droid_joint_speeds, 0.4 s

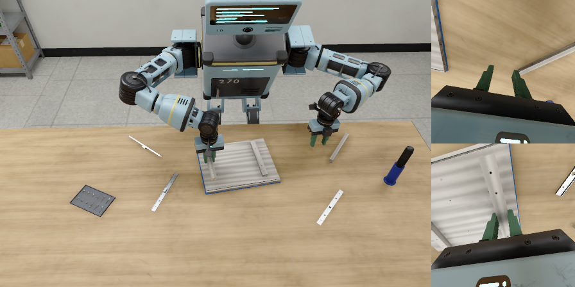R joints 131 37 -111 114 -88 73 66, 458 -152 822, 0 -1 -100, 16 -99 0, 21. L joints 111 67 -79 126 87 -93 -113, 420 304 865, 1 0 -100, -16 99 0, 41. Torso joints 348. Base. Camera 1352 -167 1871, -68 3 -73, 4 100 0

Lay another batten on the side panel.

[-0.02, -0.02, 0.00, 0.00, -0.02, -0.01, 0.02, 1.00, 0.00, 0.00, 0.00, 0.00, 0.00, 0.00, 0.00, 0.63, 0.000, 0.000, 0.000, 0.000]
